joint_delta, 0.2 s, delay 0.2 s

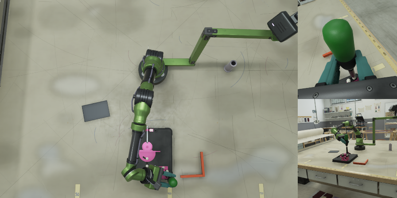R joints 11 46 0 60 32 93 50, 586 74 231, 22 82 -54, 97 -26 0, 36. Camera 417 -34 1364, -18 1 -98, 0 100 1

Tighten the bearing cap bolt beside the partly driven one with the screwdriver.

R501503501496501501499485
